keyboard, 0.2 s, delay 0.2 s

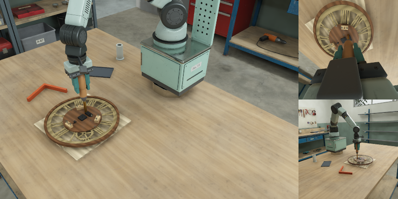R -257 630 877, 0 100 -1, 81 0 58, 34. Camera 791, 1 62 79, 100 -2 0

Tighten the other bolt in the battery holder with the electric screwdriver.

> x34
